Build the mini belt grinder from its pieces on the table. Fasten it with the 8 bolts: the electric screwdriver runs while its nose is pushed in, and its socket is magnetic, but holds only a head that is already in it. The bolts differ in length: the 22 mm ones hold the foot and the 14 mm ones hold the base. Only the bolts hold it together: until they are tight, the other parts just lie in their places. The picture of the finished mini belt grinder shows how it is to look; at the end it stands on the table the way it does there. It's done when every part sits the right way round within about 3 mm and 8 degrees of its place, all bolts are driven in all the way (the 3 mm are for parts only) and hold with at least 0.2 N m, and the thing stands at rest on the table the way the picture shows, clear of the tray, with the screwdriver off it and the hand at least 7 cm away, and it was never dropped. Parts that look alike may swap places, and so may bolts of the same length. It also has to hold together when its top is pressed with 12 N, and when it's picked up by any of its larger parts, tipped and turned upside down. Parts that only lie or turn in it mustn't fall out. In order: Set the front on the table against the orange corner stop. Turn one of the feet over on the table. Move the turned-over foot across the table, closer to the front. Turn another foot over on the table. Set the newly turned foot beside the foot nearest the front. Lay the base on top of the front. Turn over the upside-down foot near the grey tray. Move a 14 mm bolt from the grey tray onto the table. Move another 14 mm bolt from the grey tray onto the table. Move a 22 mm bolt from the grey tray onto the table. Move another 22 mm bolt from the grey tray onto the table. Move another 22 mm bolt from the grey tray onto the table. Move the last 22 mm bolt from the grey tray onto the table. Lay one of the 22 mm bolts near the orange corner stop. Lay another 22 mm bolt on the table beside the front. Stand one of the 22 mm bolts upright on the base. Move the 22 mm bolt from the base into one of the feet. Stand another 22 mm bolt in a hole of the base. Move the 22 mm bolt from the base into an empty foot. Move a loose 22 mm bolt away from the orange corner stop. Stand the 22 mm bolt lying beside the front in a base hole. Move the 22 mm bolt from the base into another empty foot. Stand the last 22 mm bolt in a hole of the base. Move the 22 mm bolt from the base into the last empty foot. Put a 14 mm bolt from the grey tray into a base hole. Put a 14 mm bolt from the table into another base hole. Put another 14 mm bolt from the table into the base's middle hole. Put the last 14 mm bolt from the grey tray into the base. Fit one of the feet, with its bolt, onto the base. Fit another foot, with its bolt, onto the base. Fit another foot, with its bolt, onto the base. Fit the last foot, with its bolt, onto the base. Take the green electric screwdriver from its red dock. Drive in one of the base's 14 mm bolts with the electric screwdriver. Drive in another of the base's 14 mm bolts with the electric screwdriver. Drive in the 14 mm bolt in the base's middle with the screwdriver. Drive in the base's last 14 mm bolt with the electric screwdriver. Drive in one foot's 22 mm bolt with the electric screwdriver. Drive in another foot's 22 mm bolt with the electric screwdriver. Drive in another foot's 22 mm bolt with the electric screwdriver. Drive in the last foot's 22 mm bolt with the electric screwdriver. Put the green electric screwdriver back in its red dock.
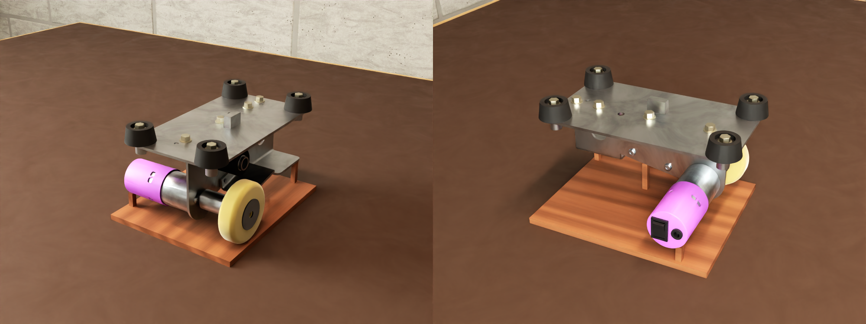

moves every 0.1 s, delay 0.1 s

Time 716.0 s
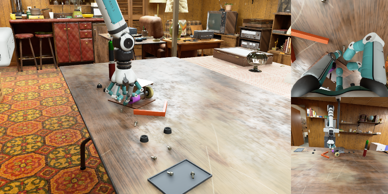C520 R478599500500600500431500573020t500500646i526492609m516522608r484522608l475491609e436448471

hold
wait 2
R499500499
R499502499
R500504499
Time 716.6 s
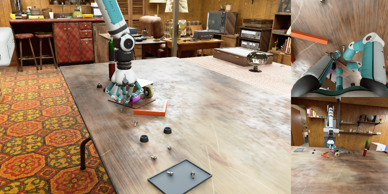C520 R478600500499600500431499573020t500500646i526492609m516522608r484522608l475491609e437448471

R500504499
R500505499
R500505500
R500504499
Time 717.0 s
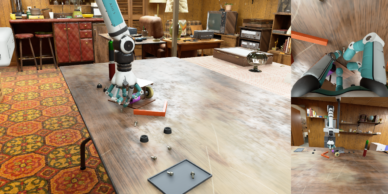C520 R478602500499600500431499573020t500500646i526492609m516522608r484522608l475491609e438450472

R500504499
R500504499
R500505499
R499505499
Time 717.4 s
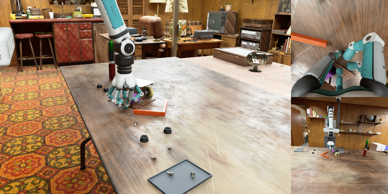C520 R478604500499600500431499573020t500500646i526492609m516522608r484522608l475491609e438452472

R499504499
R499503499
hold
hold
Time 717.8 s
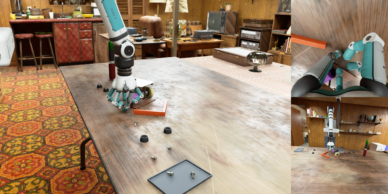C520 R478606500499600500431499573020t500500646i526492609m516522608r484522608l475491609e439453473

hold
hold
hold
R500499499
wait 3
R497500498
R495500497
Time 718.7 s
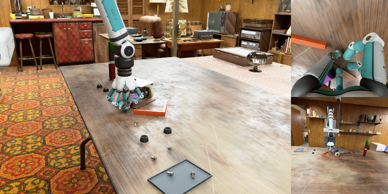C520 R478607500499600500431499573020t500500646i526492609m516522608r484522608l475491609e439453473

R494500496
R494500496
R493500497
R493500498
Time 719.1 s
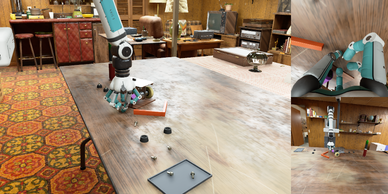C520 R476607499499600500431500573021t500500646i526492609m516522608r484522608l475491609e439453473

R493500498
R493500498
R493500499t500499501
R493499500
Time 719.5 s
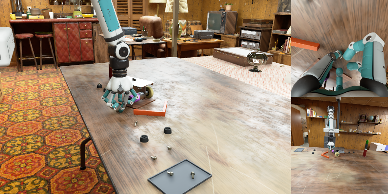C520 R473607498499600500431500573021t500501646i526492609m516522608r484522608l475491609e438452473

R493500500
R493500500
R493500501
R494499502
